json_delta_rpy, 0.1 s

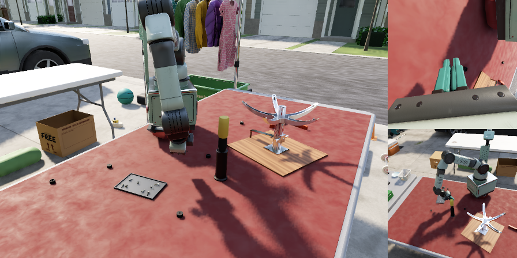R -6 -365 86, 17 63 -76, 22 72 65, 6. Camera -134 -1239 548, 18 90 -40, 98 -19 1

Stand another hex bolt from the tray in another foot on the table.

{"arm": {"position": {"x": 4.0, "y": 3.4, "z": 0.9}, "rotation": {"roll": 2.0, "pitch": 2.2, "yaw": -3.0}, "grip": 0.00}}
